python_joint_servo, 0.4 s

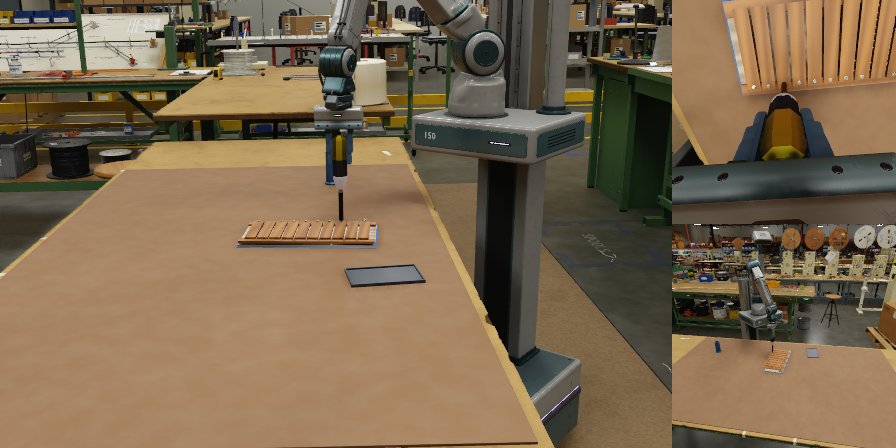R joints 40 35 25 123 -31 28 -27, 453 -132 175, 0 1 -100, 58 -81 0, 33. Torso joints 611. Base. Camera 1824 1026 547, -73 -62 -28, -65 76 -2
arm.servo_j([0.698, 0.615, 0.442, 2.147, -0.538, 0.492, -0.466])
arm.gripper.move(0.033)
torso.move(0.611)
base.move(0.000, 0.000, 0.000)

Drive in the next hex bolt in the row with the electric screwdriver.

arm.servo_j([0.687, 0.618, 0.429, 2.151, -0.549, 0.480, -0.455])
arm.gripper.move(0.023)
base.move(0.000, 0.000, -0.001)
